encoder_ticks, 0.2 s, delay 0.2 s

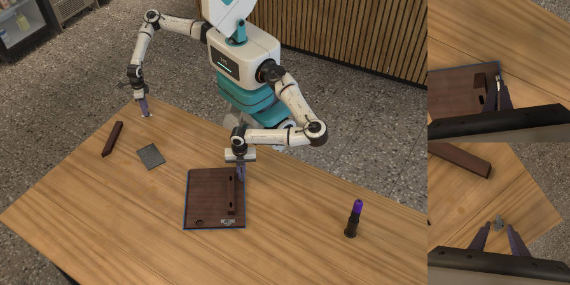R joints 105 62 -125 102 -88 67 69, 439 -357 38, 0 0 -100, -52 -85 0, 48. L joints 62 77 -79 128 -105 81 104, 327 317 33, 0 0 -100, -79 62 0, 7. Torso joints 316. Base. Camera 974 1223 1479, -34 -59 -74, -80 59 -10
3246,2757,622,3212,1051,2815,2833,48,2758,2924,1145,3510,853,2971,3230,7,316,0,0,2048

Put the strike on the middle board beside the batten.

3246,2757,622,3212,1051,2816,2832,48,2756,2924,1144,3509,849,2969,3230,19,316,0,0,2048
